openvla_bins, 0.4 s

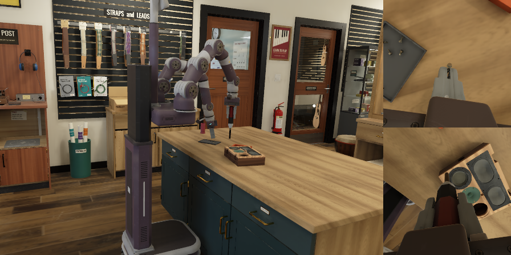R 252 -71 1956, -4 98 19, 99 6 -14, 32. L 153 64 2191, 18 94 27, -9 29 -95, 2. Base. Camera 554, 3 -98 -19

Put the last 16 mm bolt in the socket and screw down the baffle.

130 121 130 128 138 129 0 139 129 109 133 133 101 13 128 128 128
